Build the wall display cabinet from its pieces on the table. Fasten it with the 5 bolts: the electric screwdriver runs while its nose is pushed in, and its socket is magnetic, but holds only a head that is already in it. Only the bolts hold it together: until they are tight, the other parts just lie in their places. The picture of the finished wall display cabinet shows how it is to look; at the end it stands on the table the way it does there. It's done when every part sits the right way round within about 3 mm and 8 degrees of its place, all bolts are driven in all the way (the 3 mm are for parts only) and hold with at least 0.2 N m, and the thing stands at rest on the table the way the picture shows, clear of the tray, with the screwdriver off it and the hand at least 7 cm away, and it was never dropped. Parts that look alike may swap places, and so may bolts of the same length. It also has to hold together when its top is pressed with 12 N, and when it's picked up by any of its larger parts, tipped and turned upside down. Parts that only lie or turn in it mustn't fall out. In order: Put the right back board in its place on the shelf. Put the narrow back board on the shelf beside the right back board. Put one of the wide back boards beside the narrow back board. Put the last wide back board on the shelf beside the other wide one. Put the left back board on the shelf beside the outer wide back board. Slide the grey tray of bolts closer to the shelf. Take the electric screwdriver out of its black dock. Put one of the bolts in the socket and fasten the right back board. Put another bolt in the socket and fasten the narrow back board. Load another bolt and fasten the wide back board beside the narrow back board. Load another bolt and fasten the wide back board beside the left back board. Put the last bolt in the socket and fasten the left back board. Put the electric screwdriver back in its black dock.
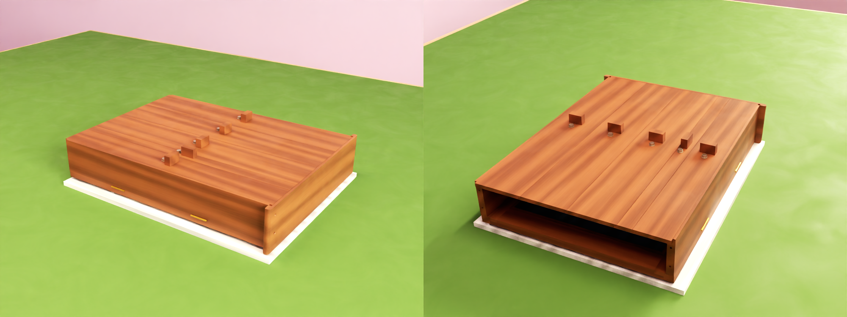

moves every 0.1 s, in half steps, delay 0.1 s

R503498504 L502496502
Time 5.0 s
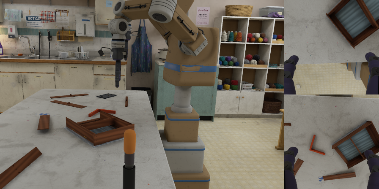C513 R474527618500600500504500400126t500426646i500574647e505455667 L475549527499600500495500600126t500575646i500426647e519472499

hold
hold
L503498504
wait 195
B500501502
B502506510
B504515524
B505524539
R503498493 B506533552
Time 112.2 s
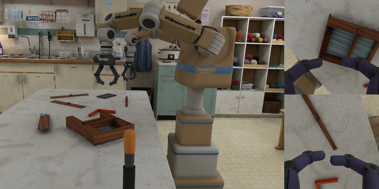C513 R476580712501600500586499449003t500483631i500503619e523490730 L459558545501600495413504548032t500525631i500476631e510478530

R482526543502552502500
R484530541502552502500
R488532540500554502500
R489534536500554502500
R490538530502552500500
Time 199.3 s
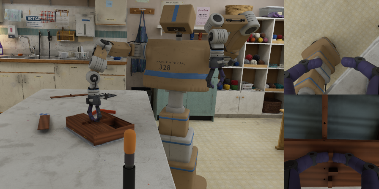C513 R439608560503600497565496424002t500489629i500507629e443517614 L586556540506600499425504434032t500525631i500476631e627480572

R504500501
R504498499
R502498500
R502500500500500500500
Rt500502499i500497498
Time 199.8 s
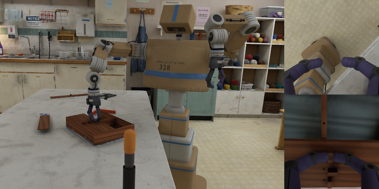C513 R439608560503600498565496424002t500489630i500507630e443518613 L586556540506600499425504434032t500525631i500476631e627480572

R500498500t500503498
Rt500503499
R500500500
hold
R500500500
hold
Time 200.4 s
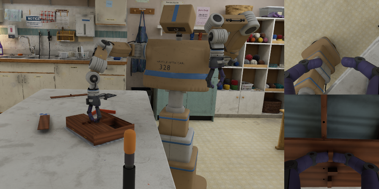C513 R439608560503600498565497424002t500489630i500507630e444518613 L586556540506600499425504434032t500525631i500476631e627480572

R502498502
hold
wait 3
Re503554495
hold
hold
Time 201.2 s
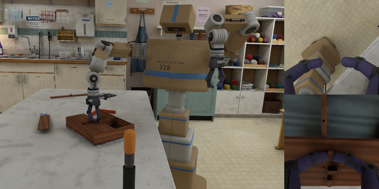C513 R439608559502600498565497424002t500488630i500507630e444521613 L586556540506600499425504434032t500525631i500476631e627480572

Ri500497499
R505500505
hold
hold
hold
Rt500502499i500498499
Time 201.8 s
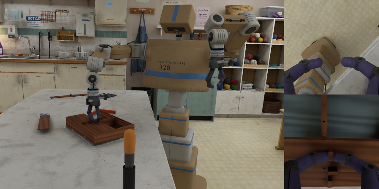C513 R439608560503600498565497424002t500489630i500507630e443524613 L586556540506600499425504434032t500525631i500476631e627480572

Rt500496500i500505500
R504498501t500489501i500513501
R503496504t500487502i500516501
Rt500487502e507492495
R501498504t500490502i500507500
R500494502t500492502
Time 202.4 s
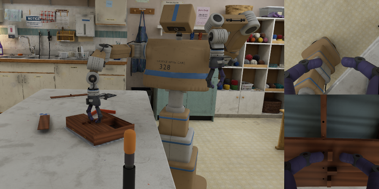C513 R439608560503600498565497424029t500476630i500522631e443524613 L586555540506600499425504434032t500525631i500476631e627480571

R501486504
R499468504t500498500e498478500
R499450504t500503499
R499440506t500504499e502458502
R501438508
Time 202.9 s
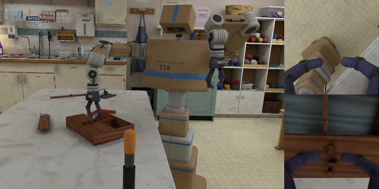C513 R438601559503600497565496424035t500473630i500524631e443519614 L586556540506600499425504434032t500525631i500476631e627480572

R504454510t500502500e506466501
R503476506
hold
hold
hold
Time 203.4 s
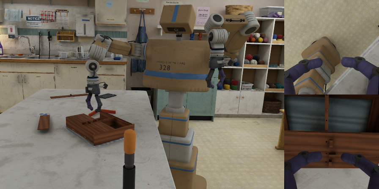C513 R439593560503600498565496424032t500475630i500524631e442511615 L586556540506600499425504434032t500525631i500476631e627480572

hold
hold
hold
hold
hold
hold
hold
hold
hold
hold
hold
hold
hold
hold
hold
hold
hold
hold
R503496504
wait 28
Rt500495506i500506506
Rt500482513i500521514
Rt500464516i500538516
Rt500463510i500542509
Rt500469502
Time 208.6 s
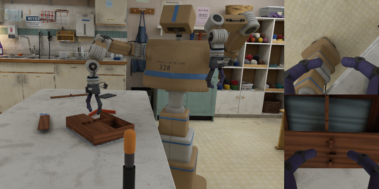C513 R439593560503600498565496424057t500464641i500537641e442511615 L586556540506600499425504434032t500525631i500476631e627480572

Ri500514499
hold
hold
Rt500499500
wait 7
R508496511
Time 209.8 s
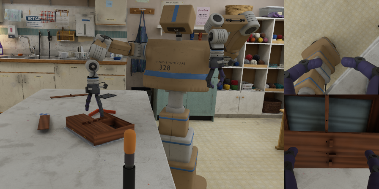C513 R439593560503600498565496424126t500425646i500574647e442511615 L586556540506600499425504434032t500525631i500476631e627480572

R522492527
R537490543e474482528
R545492554
R542496550
R525498531
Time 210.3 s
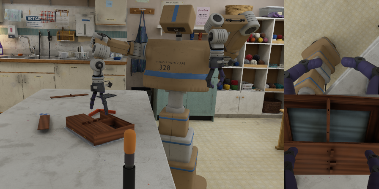C513 R445592567502600497565496424126t500425646i500574647e437508622 L586556540506600499425504434032t500525631i500476631e627480572

hold
R502498502
hold
hold
hold
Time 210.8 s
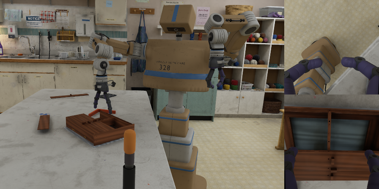C513 R448593571503600498565496424126t500425646i500574647e435508623 L586556540506600499425504434032t500525631i500476631e627480572

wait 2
B498499500
B493497499
B486493497
B479489495
B472486494
